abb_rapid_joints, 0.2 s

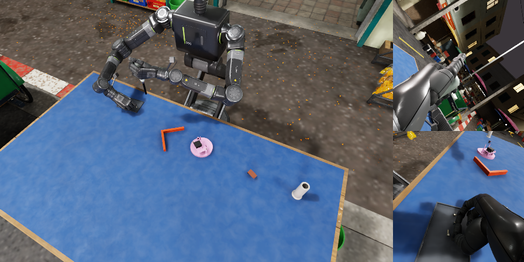R joints 59 41 -58 65 105 -88 -64, 470 -246 12, -34 2 -94, 8 100 0, 0, tips 19 38 106, 21 51 108, 7 45 62, -10 43 56, -22 41 51. L joints 63 22 -63 107 8 -8 147, 457 -145 384, -24 -94 24, -97 22 -13, 0, tips 68 -95 78, 21 -47 88, 5 -44 83, -11 -37 76, -29 -44 73. Torso joints 251. Base. Camera 1131 563 1065, -52 -28 -81, -46 89 -1
T_ROB_R: MoveAbsJ [59.1,41.5,-58.1,65.1,104.9,-88.0,-64.2], vmax, fine, tool0;
T_ROB_R: g_MoveTo 0.0;
T_ROB_R: Set_thumb [18.7,38.1,106.2];
T_ROB_R: Set_index [20.6,50.6,107.8];
T_ROB_R: Set_middle [6.7,44.9,62.4];
T_ROB_R: Set_ring [-10.2,43.1,56.0];
T_ROB_R: Set_little [-21.6,41.5,51.3];
T_ROB_L: MoveAbsJ [63.1,21.6,-62.9,106.6,8.4,-8.0,146.6], vmax, fine, tool0;
T_ROB_L: g_MoveTo 0.0;
T_ROB_L: Set_thumb [67.6,-95.1,78.4];
T_ROB_L: Set_index [21.5,-47.4,87.8];
T_ROB_L: Set_middle [4.9,-43.8,83.3];
T_ROB_L: Set_ring [-11.0,-37.2,76.2];
T_ROB_L: Set_little [-28.7,-43.7,73.1];
Set_torso [250.9];
Set_base [0.0,0.0,0.0];

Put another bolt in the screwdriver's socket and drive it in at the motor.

T_ROB_R: MoveAbsJ [59.2,41.4,-57.9,64.9,105.4,-88.4,-64.1], vmax, fine, tool0;
T_ROB_R: Set_thumb [20.2,45.2,102.2];
T_ROB_R: Set_index [20.7,45.0,104.6];
T_ROB_R: Set_middle [6.7,44.9,62.3];
T_ROB_R: Set_ring [-10.4,43.5,55.8];
T_ROB_R: Set_little [-20.9,40.5,51.9];
T_ROB_L: MoveAbsJ [63.7,22.2,-63.6,106.6,8.5,-7.1,146.4], vmax, fine, tool0;
T_ROB_L: Set_thumb [64.6,-95.9,79.6];
T_ROB_L: Set_index [21.5,-46.2,82.5];
T_ROB_L: Set_middle [4.9,-44.3,78.1];
T_ROB_L: Set_ring [-11.1,-38.5,70.7];
T_ROB_L: Set_little [-28.7,-43.8,71.6];
Set_base [-0.1,0.0,0.0];
